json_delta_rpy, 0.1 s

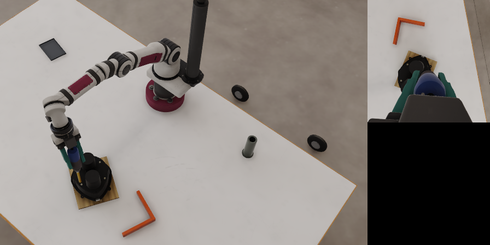R 559 71 257, 8 29 -95, 97 -26 0, 36. Camera 989 764 1655, -47 -31 -83, -63 78 6

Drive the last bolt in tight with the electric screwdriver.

{"arm": {"grip": 0.00}}
